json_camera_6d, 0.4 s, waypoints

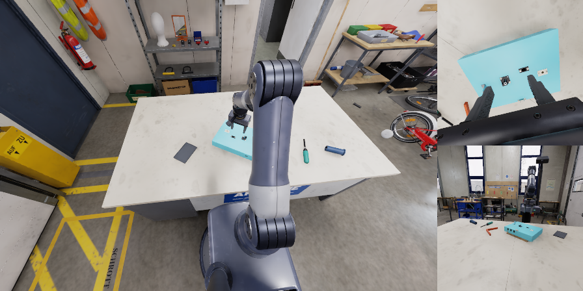R 115 -96 848, 6 49 87, -90 -35 26, 64. Base. Head -6 54. Camera 843, 0 -59 -81
{"arm": {"position": [0.115, -0.096, 0.848], "rotation": [-0.432, 0.799, -0.418, -0.900, -0.353, 0.255], "gripper": 0.064}, "base": [0.000, 0.000, 0.000], "head": [-0.103, 0.941]}

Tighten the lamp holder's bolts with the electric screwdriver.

{"done": true}
